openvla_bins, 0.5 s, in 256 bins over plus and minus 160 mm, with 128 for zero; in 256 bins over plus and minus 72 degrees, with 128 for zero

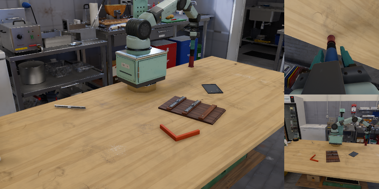R 399 -376 2098, 1 92 39, -24 38 -90, 56. Camera 647, 0 -92 -40

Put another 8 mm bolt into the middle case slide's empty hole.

129 96 114 128 128 128 152
